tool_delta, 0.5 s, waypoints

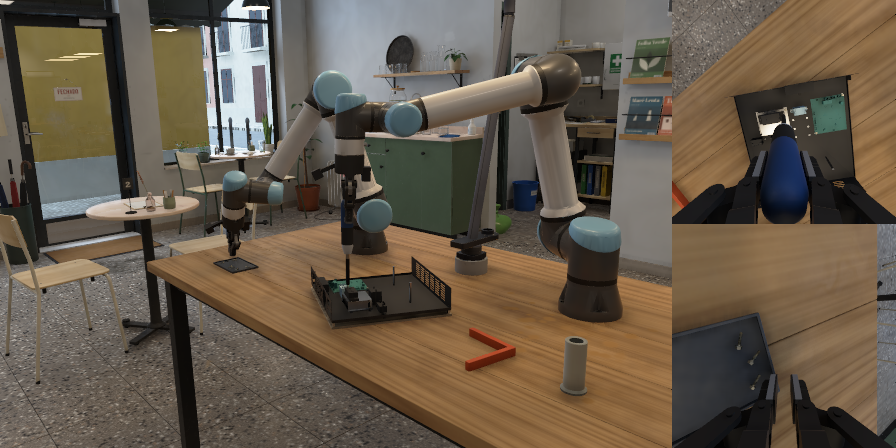R -378 522 1960, -16 91 39, -35 -42 84, 13. L 22 306 1468, -5 100 0, -3 0 100, 32. Camera 567, -1 22 97, 100 3 0

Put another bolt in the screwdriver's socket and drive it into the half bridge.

R500500500 L497496502500500500468
